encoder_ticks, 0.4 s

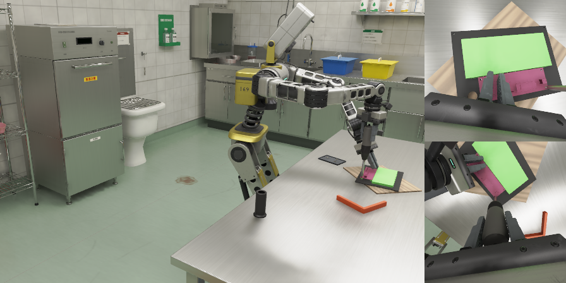R joints 89 35 -86 82 -92 93 -8, 519 -185 966, 0 0 -100, 81 -59 0, 38. L joints 81 0 -117 64 -119 37 57, 572 -80 803, 50 -29 -82, -50 -87 0, 10. Torso joints 408. Base. Camera 437 -1879 1443, -33 89 -31, 93 36 2
3058,2451,1075,2976,1004,3111,1959,38,2972,2047,720,2774,692,2467,2698,10,408,0,0,2048

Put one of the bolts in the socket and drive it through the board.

3063,2450,1078,2978,1008,3118,1962,28,2972,2047,720,2775,692,2467,2698,10,408,0,0,2048
